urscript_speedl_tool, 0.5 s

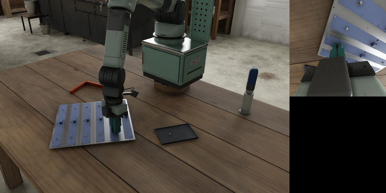R -111 585 800, 0 100 0, -71 0 70, 6. Camera 609, 0 48 88, 100 0 0

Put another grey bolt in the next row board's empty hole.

speedl(in_tool([0.000, 0.000, 0.000, 0.00, 0.00, 0.00]), a=5)
rq_move(197)
